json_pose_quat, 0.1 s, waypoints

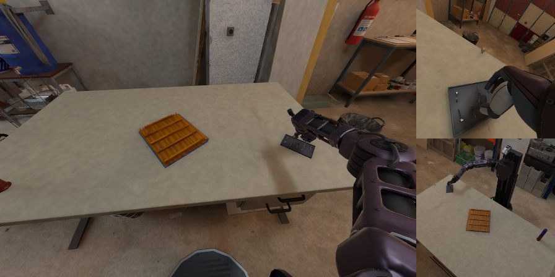R 584 -501 51, 24 2 -97, 3 -100 -1, 6, tips 15 26 90, 15 53 91, 5 37 62, -8 34 55, -18 33 50. Base. Head -5 45. Camera 132 -11 553, 70 -6 -71, -9 -100 0
{"arm": {"position": [0.584, -0.501, 0.051], "rotation": [0.007, -0.992, -0.013, -0.123], "gripper": 0.006, "thumb": [0.015, 0.026, 0.090], "index": [0.015, 0.053, 0.091], "middle": [0.005, 0.037, 0.062], "ring": [-0.008, 0.034, 0.055], "little": [-0.018, 0.033, 0.050]}, "base": [0.000, 0.000, 0.000], "head": [-0.091, 0.794]}

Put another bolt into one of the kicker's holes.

{"arm": {"position": [0.580, -0.513, 0.048], "rotation": [-0.002, -0.990, 0.017, -0.138]}, "head": [-0.103, 0.792]}
